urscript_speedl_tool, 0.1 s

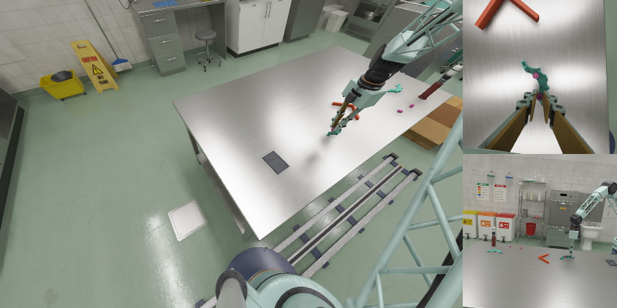R 572 607 601, 0 100 0, 31 0 -95, 17. Base. Head 38 56. Camera 666, 0 83 56, 100 0 0

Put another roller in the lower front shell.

speedl(in_tool([0.000, 0.000, 0.021, 0.00, 0.00, 0.00]), a=5)
rq_move(242)
set_base([0.000, 0.000, 0.00])
set_head([0.00, 0.00])
